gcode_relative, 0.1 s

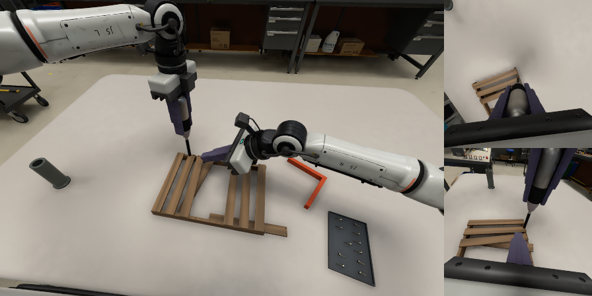R 484 94 85, 23 75 -62, 96 -29 0, 0. L 534 165 160, -3 0 -100, 96 -28 -3, 36. Base. Head 6 48. Camera 148 9 508, 66 7 -74, 11 -99 0

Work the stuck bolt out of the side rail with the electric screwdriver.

T2 G91 G1 X0.0 Y0.0 Z0.0 A0.0 B0.0 C0.0 S0.4
